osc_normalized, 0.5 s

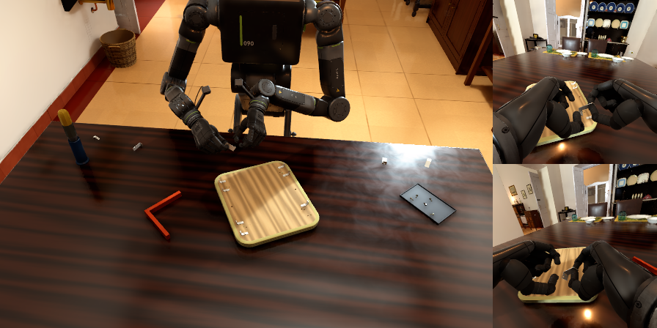R 408 -77 132, 10 76 -64, 95 13 29, 0, tips 17 39 106, 19 51 108, 6 45 63, -10 43 56, -22 42 51. L 394 -49 136, 50 -54 -68, -85 -46 -26, 13, tips 17 -27 106, 18 -67 108, 6 -44 74, -10 -40 66, -21 -39 60. Base. Camera 1337 80 943, -73 -8 -68, -10 100 -1

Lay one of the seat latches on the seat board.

[0.000, 0.000, 0.000, 0.000, 0.000, 0.000, 1.00, 0.000, 0.000, 0.000, 0.000, 0.000, 0.000, 0.000, 0.000, 0.000, 0.000, 0.000, 0.000, 0.000, 0.000, 0.000, -0.005, 0.039, -0.003, 0.027, 0.016, -0.028, 0.73, 0.000, 0.000, 0.000, 0.000, 0.000, 0.000, 0.000, 0.000, 0.000, 0.000, 0.000, 0.000, 0.000, 0.000, 0.000, 0.000, 0.000, 0.000]
